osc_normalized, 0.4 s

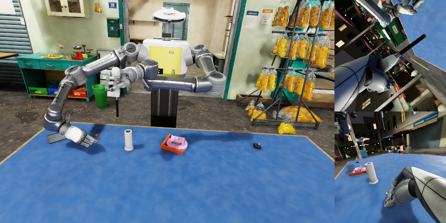R 581 -342 43, -39 60 -69, 73 66 16, 0, tips 19 45 122, 20 56 123, 7 49 68, -11 46 61. L 726 -182 396, 99 -9 -5, 9 99 13, 0, tips 19 -51 133, 17 -64 134, 7 -41 79, -10 -37 73. Base. Camera 1391 39 628, -90 -1 -43, -3 100 5

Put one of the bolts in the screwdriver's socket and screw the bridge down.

[0.137, 0.422, 0.079, 0.306, 0.231, -0.203, 1.00, 0.000, 0.000, 0.000, 0.000, 0.000, 0.000, 0.000, 0.000, 0.000, 0.000, 0.000, 0.000, 0.000, 0.000, 0.000, 0.000, 0.000, 0.000, 1.00, 0.000, 0.000, 0.000, 0.000, 0.000, 0.000, 0.000, 0.000, 0.000, 0.000, 0.000, 0.000, 0.000, 0.000, 0.000]
